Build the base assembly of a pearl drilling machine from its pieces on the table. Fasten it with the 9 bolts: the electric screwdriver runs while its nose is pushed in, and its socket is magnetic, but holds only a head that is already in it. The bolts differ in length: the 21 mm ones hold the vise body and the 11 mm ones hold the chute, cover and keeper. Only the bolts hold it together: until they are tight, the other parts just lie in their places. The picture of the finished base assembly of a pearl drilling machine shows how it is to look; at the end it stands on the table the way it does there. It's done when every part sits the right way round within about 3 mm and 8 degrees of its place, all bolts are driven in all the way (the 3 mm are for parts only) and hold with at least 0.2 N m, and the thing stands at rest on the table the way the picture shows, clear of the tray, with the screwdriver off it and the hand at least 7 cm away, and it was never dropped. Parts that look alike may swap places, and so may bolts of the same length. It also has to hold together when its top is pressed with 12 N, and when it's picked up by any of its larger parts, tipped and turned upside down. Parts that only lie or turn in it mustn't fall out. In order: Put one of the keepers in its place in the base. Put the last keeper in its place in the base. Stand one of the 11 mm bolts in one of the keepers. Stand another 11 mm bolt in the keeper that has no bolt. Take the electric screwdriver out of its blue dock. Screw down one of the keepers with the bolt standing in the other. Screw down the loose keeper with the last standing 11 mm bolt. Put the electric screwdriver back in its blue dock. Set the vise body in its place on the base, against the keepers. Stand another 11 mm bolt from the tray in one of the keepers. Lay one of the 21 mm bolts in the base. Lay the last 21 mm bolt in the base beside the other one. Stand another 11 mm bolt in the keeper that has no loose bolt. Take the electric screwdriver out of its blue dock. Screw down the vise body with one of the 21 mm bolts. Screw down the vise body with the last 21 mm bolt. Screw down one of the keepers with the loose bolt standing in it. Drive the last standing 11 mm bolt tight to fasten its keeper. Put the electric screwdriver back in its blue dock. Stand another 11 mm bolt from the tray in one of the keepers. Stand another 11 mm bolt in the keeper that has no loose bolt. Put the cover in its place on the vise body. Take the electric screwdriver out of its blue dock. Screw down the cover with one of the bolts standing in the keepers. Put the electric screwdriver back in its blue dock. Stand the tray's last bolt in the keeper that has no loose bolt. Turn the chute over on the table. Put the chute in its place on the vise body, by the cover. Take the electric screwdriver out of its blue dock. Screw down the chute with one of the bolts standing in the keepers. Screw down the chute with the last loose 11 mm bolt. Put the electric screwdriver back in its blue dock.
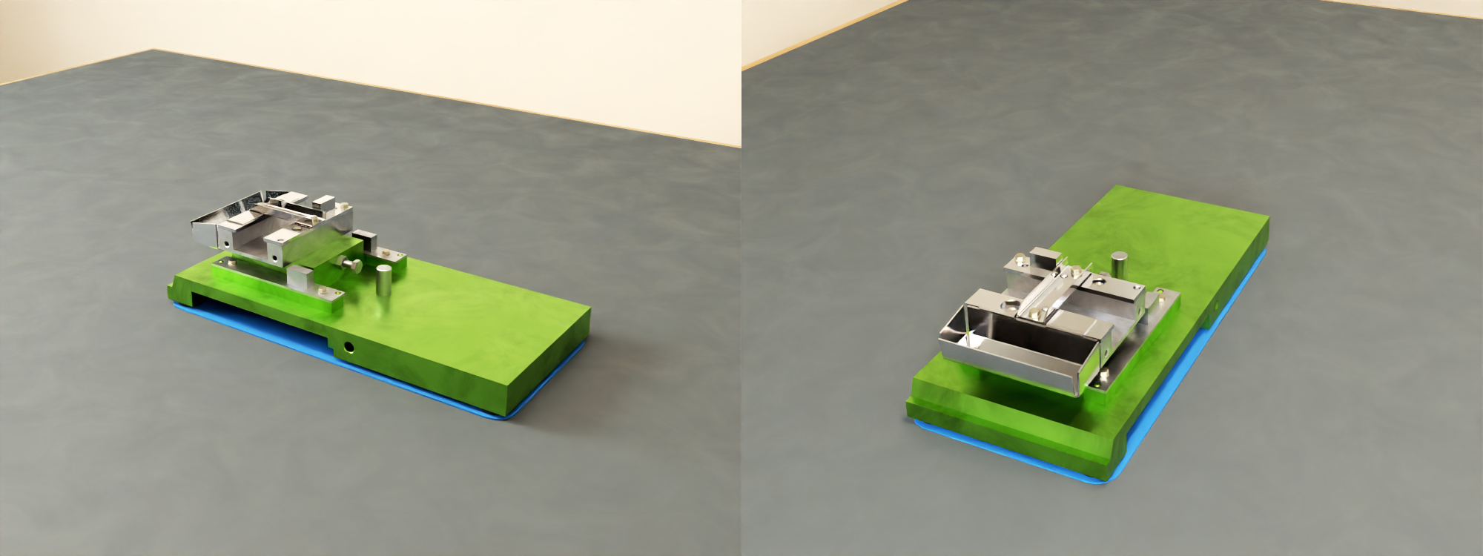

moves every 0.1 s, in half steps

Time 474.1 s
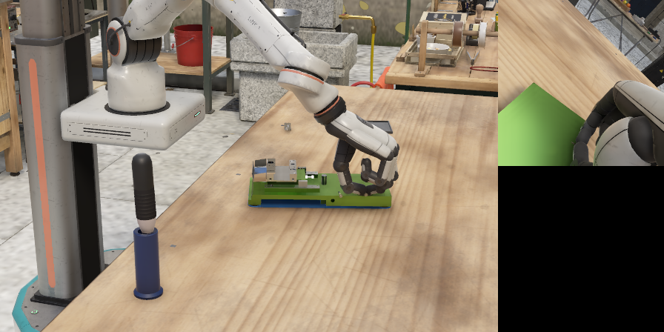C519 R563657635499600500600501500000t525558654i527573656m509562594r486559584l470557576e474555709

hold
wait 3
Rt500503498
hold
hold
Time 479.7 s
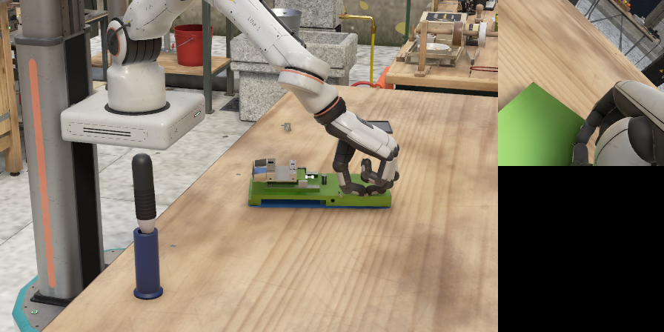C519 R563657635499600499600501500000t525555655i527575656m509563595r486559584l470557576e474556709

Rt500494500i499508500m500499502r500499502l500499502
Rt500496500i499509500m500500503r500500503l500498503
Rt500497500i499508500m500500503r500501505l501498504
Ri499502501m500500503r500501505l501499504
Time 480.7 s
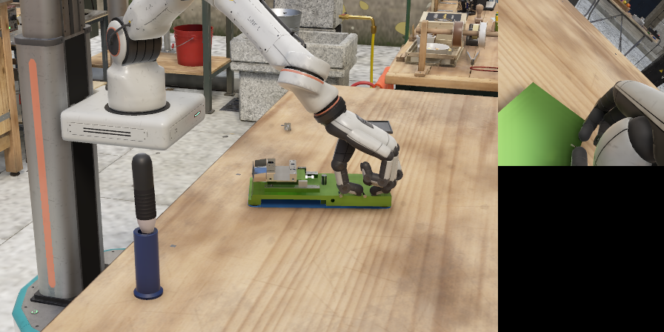C519 R563657635500600499600500500002t524550654i525584657m509562603r486558593l470555584e474556709

Rm500500503
hold
R500496500
R502482494
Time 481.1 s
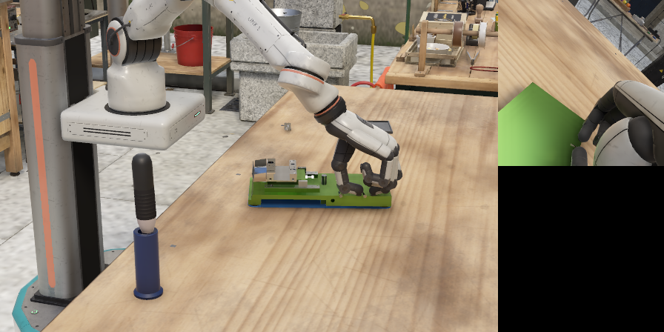C519 R563656635499600500600501500001t524550654i525583657m509561605r486557593l470556585e474556709

R503464488
R507458479
R511464470i500501500
R511476468i500501500
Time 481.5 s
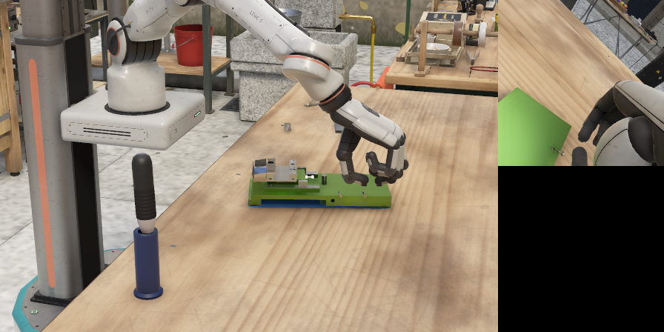C519 R565649629499600499600501500001t524550654i525583657m509561605r486557593l470556585e475559707

R509482469i500500499
R503490482i500499500
R500496496
hold
hold
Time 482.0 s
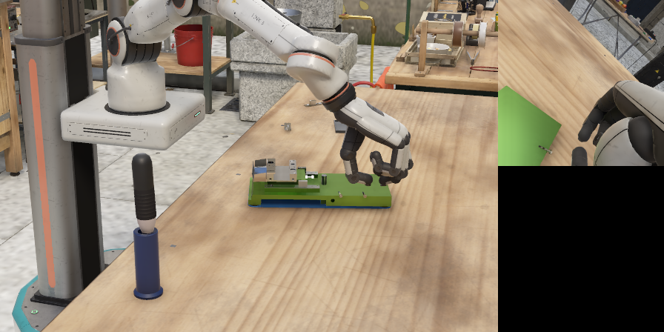C519 R566648626499600500600501500001t524550654i526583657m509562606r486557593l470556585e476564705

hold
hold
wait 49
R506494516501500498500
R517490542505502498500
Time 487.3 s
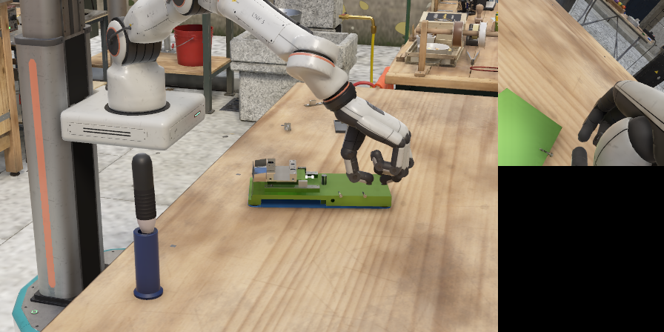C519 R567647628500600500600500500001t524550654i526583657m509562606r486557593l470556585e476563705

R528488568509510493500
R532488585514522488500
R530488593517534485500
R532490598520540484500
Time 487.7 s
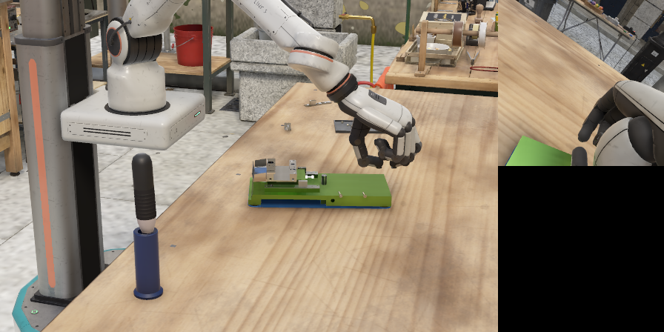C519 R575645647510599511598492480001t524550654i526583657m509562606r486557593l470556585e475549715

R531494597517542485500
R528496603514544488500
R525496606510544491500
R523496610509544493500
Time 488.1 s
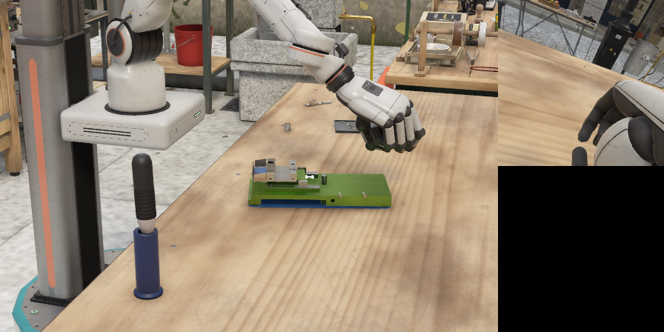C519 R583644669524596515584487447001t524550654i526583657m509562606r486557593l470556585e472535731

R517496589506536496500
R510496563503526499500
R504498541502516501500
R504500536502514501500
